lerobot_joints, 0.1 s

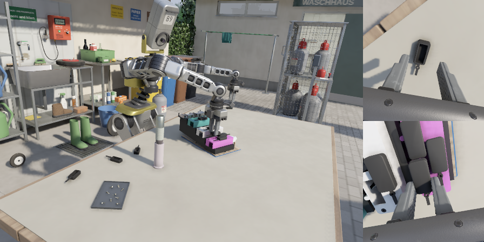R joints 104 24 -124 68 -66 69 -30, 555 -186 98, 0 1 -100, 91 -42 0, 25. L joints 47 79 -47 59 -95 88 21, 366 634 75, -2 -3 -100, 69 -72 1, 45. Torso joints 349. Base. Camera 960 -1260 526, -46 83 -32, 86 50 7
{"right_j1.pos": 104.2, "right_j2.pos": 24.3, "right_j3.pos": -124.4, "right_j4.pos": 68.0, "right_j5.pos": -66.0, "right_j6.pos": 69.2, "right_j7.pos": -29.9, "right_grip.pos": 22, "left_j1.pos": 47.1, "left_j2.pos": 79.1, "left_j3.pos": -47.3, "left_j4.pos": 59.4, "left_j5.pos": -95.3, "left_j6.pos": 87.7, "left_j7.pos": 21.3, "left_grip.pos": 41, "t1.pos": 348.6, "forward.pos": 0.0, "left.pos": 0.0, "turn_left.pos": 0.0}

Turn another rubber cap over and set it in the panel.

{"right_j1.pos": 104.2, "right_j2.pos": 24.3, "right_j3.pos": -124.4, "right_j4.pos": 68.0, "right_j5.pos": -65.9, "right_j6.pos": 69.2, "right_j7.pos": -29.9, "right_grip.pos": 0, "left_j1.pos": 45.8, "left_j2.pos": 78.5, "left_j3.pos": -47.9, "left_j4.pos": 58.2, "left_j5.pos": -96.1, "left_j6.pos": 84.5, "left_j7.pos": 19.9, "left_grip.pos": 41, "t1.pos": 348.6, "forward.pos": -0.1, "left.pos": 0.0, "turn_left.pos": 0.0}
